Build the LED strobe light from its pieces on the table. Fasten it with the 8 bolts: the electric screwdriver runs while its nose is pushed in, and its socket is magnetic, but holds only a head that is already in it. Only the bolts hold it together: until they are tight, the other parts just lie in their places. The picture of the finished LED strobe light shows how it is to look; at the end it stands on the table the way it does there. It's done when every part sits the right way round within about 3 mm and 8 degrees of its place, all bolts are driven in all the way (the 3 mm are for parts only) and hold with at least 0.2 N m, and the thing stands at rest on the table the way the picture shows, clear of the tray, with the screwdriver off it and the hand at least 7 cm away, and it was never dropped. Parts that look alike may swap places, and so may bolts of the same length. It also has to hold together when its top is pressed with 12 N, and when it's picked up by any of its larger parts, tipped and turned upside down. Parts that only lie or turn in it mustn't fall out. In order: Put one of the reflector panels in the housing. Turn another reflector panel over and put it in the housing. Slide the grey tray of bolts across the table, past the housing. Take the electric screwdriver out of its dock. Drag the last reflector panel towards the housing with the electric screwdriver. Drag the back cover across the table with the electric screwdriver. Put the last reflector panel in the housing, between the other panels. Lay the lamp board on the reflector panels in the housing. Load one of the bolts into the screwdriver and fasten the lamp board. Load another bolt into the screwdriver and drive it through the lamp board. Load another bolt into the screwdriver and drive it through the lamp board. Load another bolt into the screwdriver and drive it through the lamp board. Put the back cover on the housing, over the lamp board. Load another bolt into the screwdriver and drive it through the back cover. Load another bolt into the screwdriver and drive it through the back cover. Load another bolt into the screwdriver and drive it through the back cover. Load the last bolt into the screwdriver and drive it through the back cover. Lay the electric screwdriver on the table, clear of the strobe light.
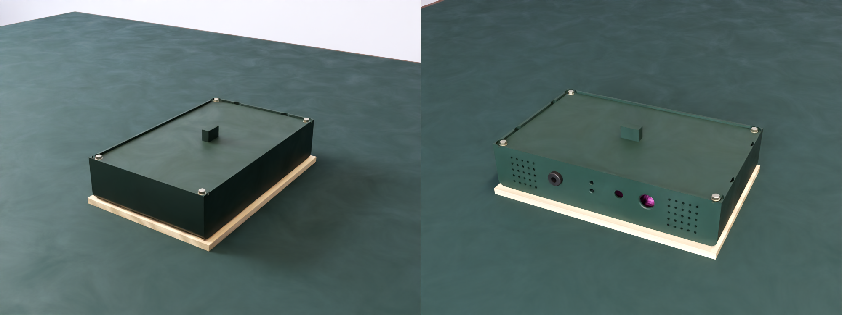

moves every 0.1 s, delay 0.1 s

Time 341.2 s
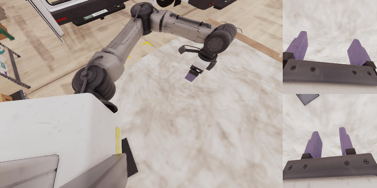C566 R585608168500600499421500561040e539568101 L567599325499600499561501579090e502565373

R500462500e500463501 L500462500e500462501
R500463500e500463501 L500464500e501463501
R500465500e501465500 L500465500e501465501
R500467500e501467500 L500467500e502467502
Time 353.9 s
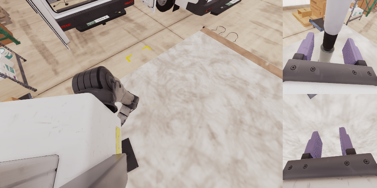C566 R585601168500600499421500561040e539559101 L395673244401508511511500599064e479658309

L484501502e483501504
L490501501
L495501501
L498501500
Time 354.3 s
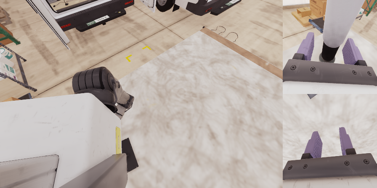C566 R585601168500600499421500561040e539559101 L388674245401508511511500599064e472659310

L499500500
hold
hold
L500500500
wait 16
L500500500500500500460
L500500500500500500460
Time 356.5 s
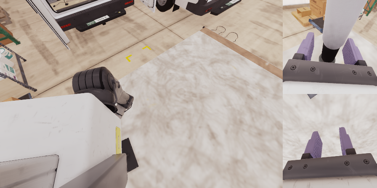C566 R585601168500600499421500561040e539559101 L387674245401508511511500599064e471659310

L500500500500500500460
L500500500500500500460
L500500500500500500460
L500500500500500500460
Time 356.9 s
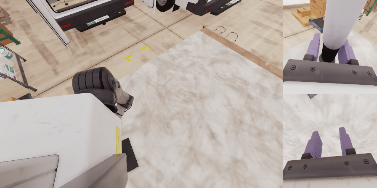C566 R585601168500600499421500561040e539559101 L387674245401508511511500599036e471659310

hold
hold
hold
hold
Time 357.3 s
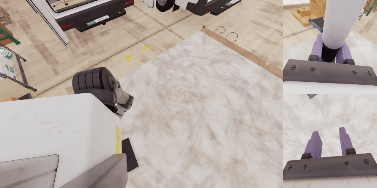C566 R585601168500600499421500561040e539559101 L387674245401509511511500599029e471659310

hold
hold
hold
hold
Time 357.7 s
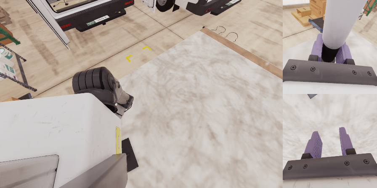C566 R585601168500600499421500561040e539559101 L387674245401508511511500599029e471659310

hold
hold
hold
hold
hold
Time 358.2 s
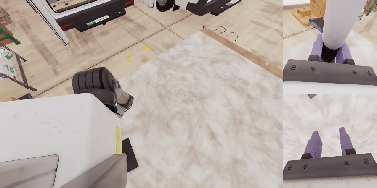C566 R585601168500600499421500561040e539559101 L387674245401508511511500599029e471659310

hold
hold
hold
hold
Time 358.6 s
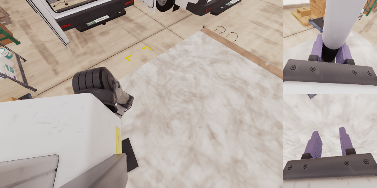C566 R585601168500600499421500561040e539559101 L387674245401508511511500599029e471659310

L500498500
L500496500
L500492500499499500500
L500489500
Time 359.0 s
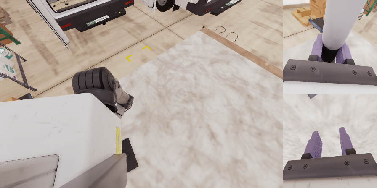C566 R585601168500600499421500561040e539559101 L387673245401509511511500599029e471659310

L500487500
L500485500
L500482500
L499479500
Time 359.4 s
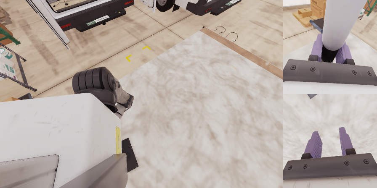C566 R585601168500600499421500561040e539559101 L387667245401509511511500599029e471659311

L499476499
L500475499
L500475500
L500475501
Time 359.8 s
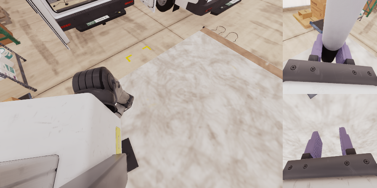C566 R585601168500600499421500561040e539559101 L387657244401509511511500599029e471659311

L500475501
L500477500
L500481500
L500488500e503501495
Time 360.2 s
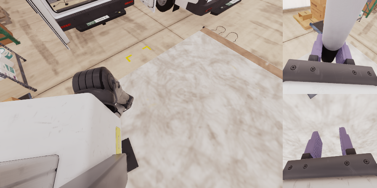C566 R585601168500600499421500561040e539559101 L387647245401509511511501599029e471659310

L500495500
hold
L500499500
hold
hold
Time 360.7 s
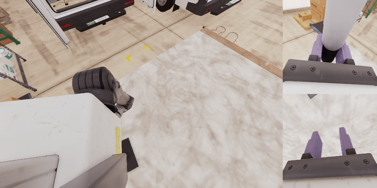C566 R585601168500600499421500561040e539559101 L387645245401509511511501599029e472660309

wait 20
R499500501500499500500 L502499500
R499499504500496500500 L507499500500499500500
R499498509501491499503 L515498500501497500500
R497495516501482499500 L528496500502495501500
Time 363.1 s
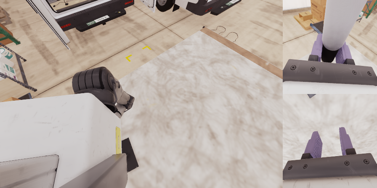C566 R585600169500600500417500556040e540559102 L391645245401509509509500600029e474659310

R495493523502475498505 L539495499502493502500
R495492529503471498500 L546495499502492502500
R494492531503469498500 L548495499502491502500
R494491531503468497500e513494515 L549495499503490502500
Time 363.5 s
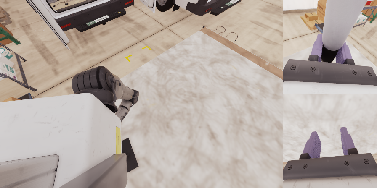C566 R583598179502600504403501524045e543559105 L406643244400506499499497600029e481656317

R494491531503468497505 L550494498503490502500
R495491531502468497500 L550494498502491502500
R495492531502468498500 L549494499502491502500
R494492532503468498500 L549495498503490503500
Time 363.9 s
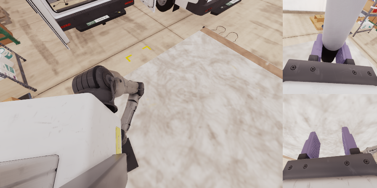C566 R581594192503600509403505476050e549557112 L428641244401504485485493599029e491649328

R493492531503468498505 L550495497503490503500
R493491530503468497500e513496520 L551495497502491502500
R493491530503468497500 L551494498502491502500
R493490531503468498500 L552494498503490502500
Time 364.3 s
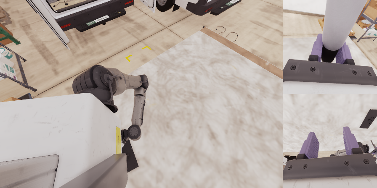C566 R579590205501599514425510434055e555556121 L449638243404501472472489595029e498641336

R493491531503468498504 L553495498503490502500
R493491530503468497500 L553495498502491502500
R493493530503468497503e512497525 L552495497502491502500
R493492531503469498500 L551495498503490502500
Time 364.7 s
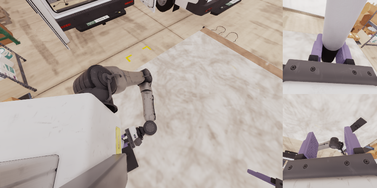C566 R576586219497598518465516408062e561556131 L472636242409500458459484590029e503635341

R493494531503469498500 L551495499503490502500
R492500530502471498500 L552495498502490503500
R493507527502475498500 L552494496502490503500
R495516520502484498500 L553494496503490502500
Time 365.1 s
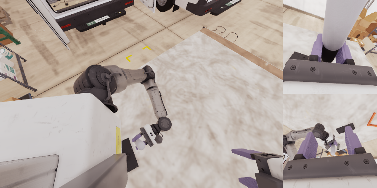C566 R573586232491598519508520402062e566557143 L494635241416498446447479582029e507630343

R496520511501493499505 L554493497503491502500
R498514504500498500500 L553494498502491502500
R500506501 L552495499502490502500
L553495499503490502500
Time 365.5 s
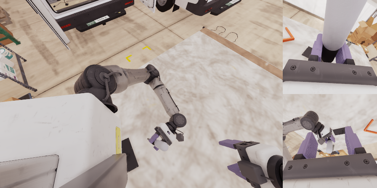C566 R572592236490598519519521404065e568561148 L516632240424498435437475574029e513627342

R500500500500500500497 L554495499503490502500
L554495498502490502500
L553495497502490502500e518493492
Re499497499 L552495498503490502500
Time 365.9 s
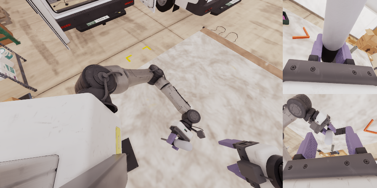C566 R572592236490598519519521404064e568561148 L539630240435498424428470563029e519624339

L551494500503491502500
L543495500502492501500e511497487
L532497499501494501500e505503487
L517500498501497501500
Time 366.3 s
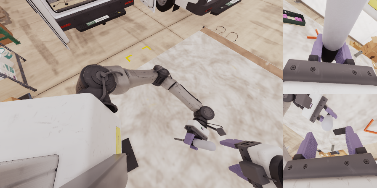C566 R572591237490598519519521404064e568560148 L558627240444500417422467553029e526621335

L507500498
hold
hold
hold
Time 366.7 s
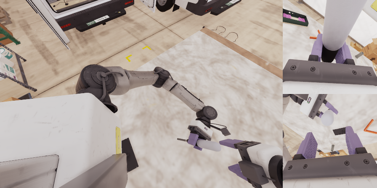C566 R572592236490598519519521404064e568560148 L561627239445500416421466551029e527621333

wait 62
R500504501
R500509502
R499516504
R498522506
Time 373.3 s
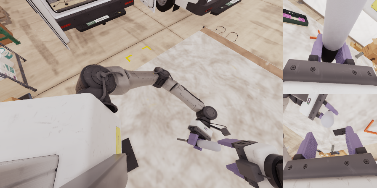C566 R572594237490598519519521404064e568561148 L561627239445500416421466551029e527621333

R499527507499500501500
R499528507
R499527507499499500500
R499525506499499500500
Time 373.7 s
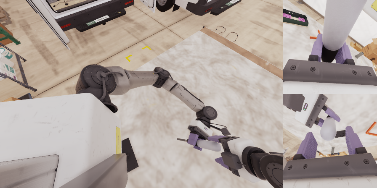C566 R571606240489598518519520404064e569567151 L561627239445500416421466551029e527621333

R500520505
R500513503
R499508502
R499507501
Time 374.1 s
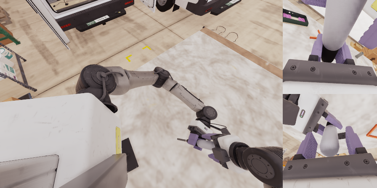C566 R571613242488598517520519404064e570572153 L561627239445500416421466551029e527621333

hold
R500502500
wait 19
R500499501
hold
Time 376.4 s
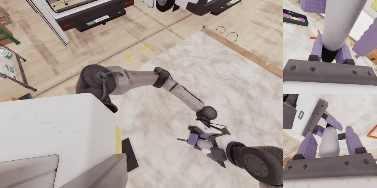C566 R571615242489598517520519404064e569573153 L561627239445500416421466551029e527621333

hold
R500499500500500500460
R500499500500500500460
R501500500500500500460
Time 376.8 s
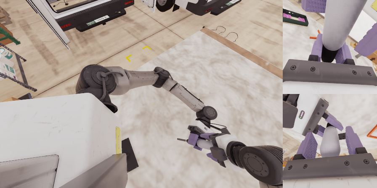C566 R571614242489598517520519404064e570573153 L561627239445500416421466551029e527621333

hold
R500500500500500500460
R500500500500500500460
hold
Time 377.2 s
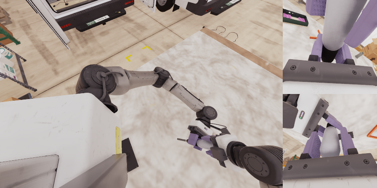C566 R571614242488598517520519404040e570573153 L561627239445500416421466551029e527621333

hold
L500500500
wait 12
L500500500501500500500
L500500500501500500531
hold
hold
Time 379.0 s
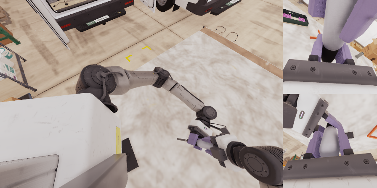C566 R571615242488598517520519404035e570573153 L561627240446500416421466551029e527621333

hold
hold
hold
hold
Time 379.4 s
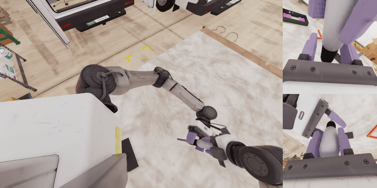C566 R571615242489598517520519404035e570573153 L561627240445500416421465551057e527621333

hold
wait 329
R500497500 L501500501
R500493499e500493499 L503500504
R501488498 L506500509
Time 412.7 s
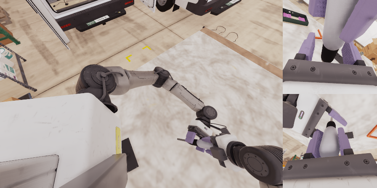C566 R571614242489598517520519404035e570572153 L562627240446500416421465551060e527621333

R503482497 L511500517
R503478496 L514499522
R503473496 L516498525
R502468496 L516494524e499500502
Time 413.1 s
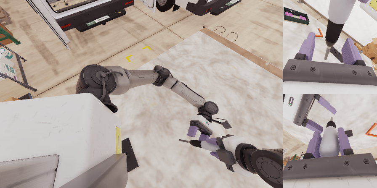C566 R572607241489598517520519404035e569569152 L566627247446500416421465551060e527620334

R502461498 L514484520
R501457500e499475503 L509473513
R500456502 L505465508
R500459502 L501465503
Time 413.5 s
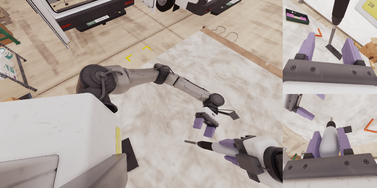C566 R572590240489598517520519404035e569560152 L571619255446500416421465551060e527617336

R500466501 L500471500e502495503
R500476500 L500479499
R500486499 L500489498499500500500e500505497
R500494499 L500494499
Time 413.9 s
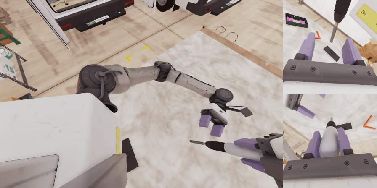C566 R572577240489598517520519404035e568552154 L571607255445500416421465551060e529614338

hold
hold
hold
R500499500
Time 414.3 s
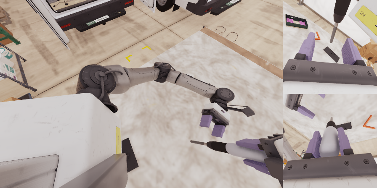C566 R572577240489598517520519404035e568552154 L571606255446500416421466551060e529614337

hold
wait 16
R500501500 L500502500e499504498
R500505500 L500506500
R500510500 L500511500e499512500
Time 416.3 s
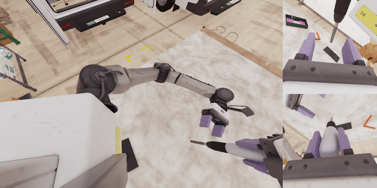C566 R572577240489598517520519404035e568552154 L571607255446500416421466551060e528616337

R500515500 L500515500e500518501
R500519500 L500520500e500523501
R500522500 L500523500e500524500
R500527500 L501528500e500528500
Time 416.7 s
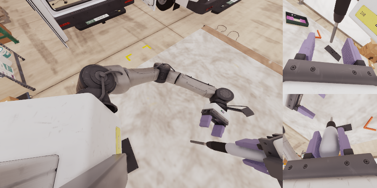C566 R572577240489598517520519404035e568551154 L571607255446500416421466551060e528614337

R500530500e499529499 L500531500e500532500
R500533500e499532499 L500534500e501535502
R500535500e498535500 L500536500e502538503
R501536500e498537500 L500536500e504541504
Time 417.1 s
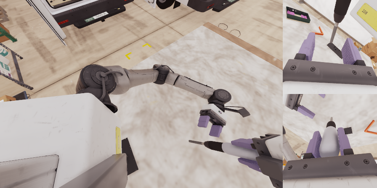C566 R572581240489598517520519404035e569553154 L571611255446500416421466551060e527616336

R500536500e497538500 L500537499e505543506
R500535500e496537500 L501537499e507545509
R500535500e495537500 L501536500e508546511
R500533500e495535500 L500534500e510547513
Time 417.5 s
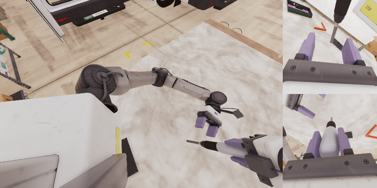C566 R572587240489598517520519404035e569559154 L571617255446500416421466551060e526620334

R500531500e494532500 L500532500e511547515
R501528500e494529500 L501529500e513546516
R501524500e494526500 L501525499e514544518
R500519500e494522501 L501521499e514540519
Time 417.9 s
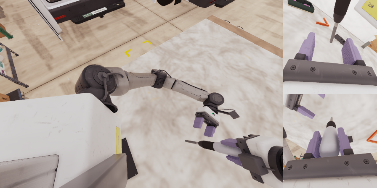C566 R572590240489598517520519404035e570563154 L571620255446500416421466551060e525623332

R500515500e494517501 L501517500e514536519
R500511500e494512500 L501512500e514531518
R501506500e494507500 L501506500e513524517
Re494502500 Le512517515
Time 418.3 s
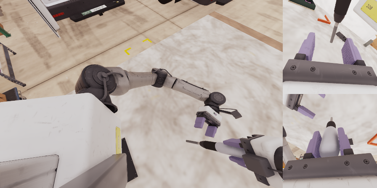C566 R572587240489598517520519404035e570561154 L571617255446500416421466551060e525621333

Le509512513
Re496500500 Le507508509
hold
hold
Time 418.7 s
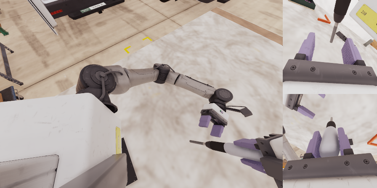C566 R572577240489598517520519404035e569552154 L571607255446500416421466551060e528615336

hold
hold
hold
hold
hold
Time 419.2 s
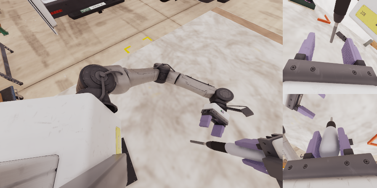C566 R572577240489598517520519404035e568552154 L571607255446500416421466551060e528616337

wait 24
R500499500
hold
hold
hold
hold
hold
hold
hold
R500499500
hold
hold
hold
L500500500
hold
R500500495500502500500
R500500489500504499500
R501501476500508498500
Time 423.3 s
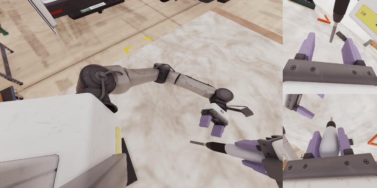C565 R572578239489598517518519403035e568552153 L571607255446500416421466551060e528616336

R502502463499512498500
R503503454499515497500
R503504450499516497500e481501452
R502504450499516497500
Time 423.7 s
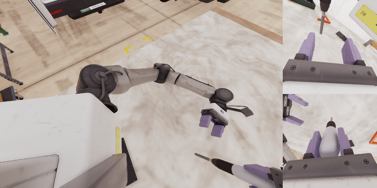C566 R573579223497598517501517402035e564553139 L571607255446500416421466551060e528616337

R503503451499516496500
R503503450499517496500
R503505448499517497500e470504456
R502504447499516496500
